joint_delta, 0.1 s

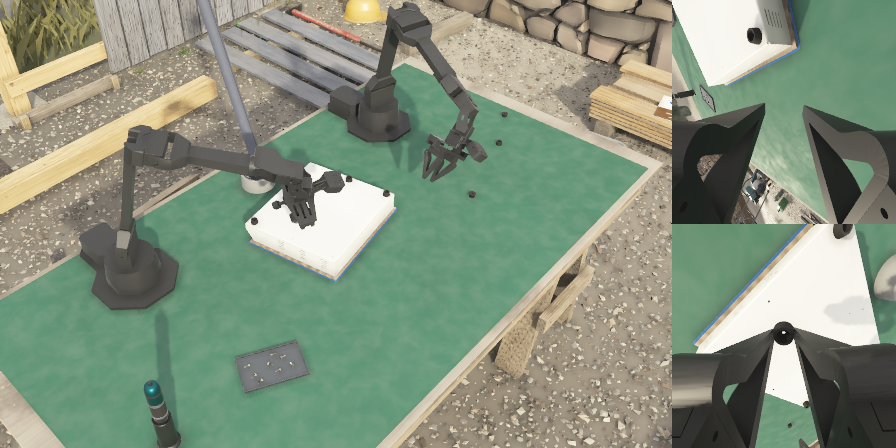R joints 45 15 90 21 78 -24, 306 -127 135, -26 22 -94, -85 40 34, 18. L joints 14 15 101 44 66 -17, 438 241 117, -7 -64 -77, 18 75 -64, 34. Camera 1256 -977 1271, -51 53 -67, 73 69 -1

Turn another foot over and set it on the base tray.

R551497503388482627496 L484524451373523555500
